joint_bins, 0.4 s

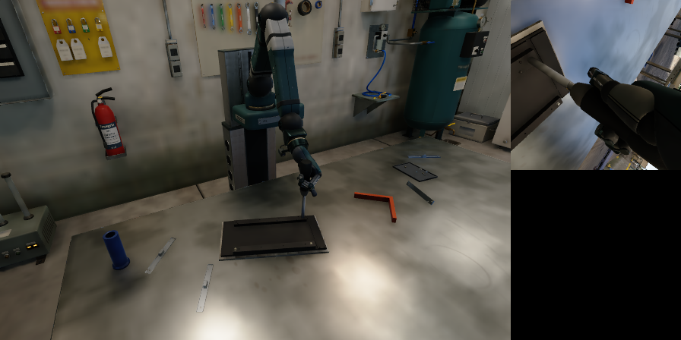R joints 12 37 118 -28 -89, 633 -156 155, 49 -72 -49, 65 68 -35, 0, tips 67 95 78, 21 32 72, 4 33 71. Torso joints 645. Base. Camera 1212 -543 600, -81 35 -47, 42 91 -5

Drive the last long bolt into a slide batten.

128 124 127 134 129 0 128 128 128 128 128 128 128 128 128 128 128 128 128
